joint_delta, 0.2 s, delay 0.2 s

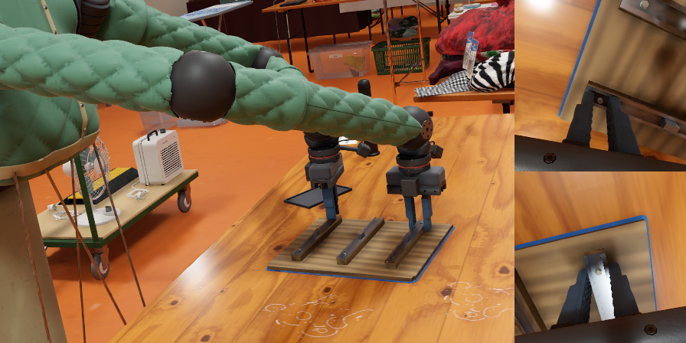R joints 79 -1 -109 60 -91 67 -20, 847 202 24, 0 0 -100, 99 -12 0, 21. L joints 47 50 -71 112 60 -86 61, 648 233 41, 0 1 -100, 4 -100 -1, 16. Torso joints 761. Camera 1191 -1274 635, -41 87 -29, 91 38 -15

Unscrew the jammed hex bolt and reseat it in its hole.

R500500500500500500501479 L499500500499499501500500
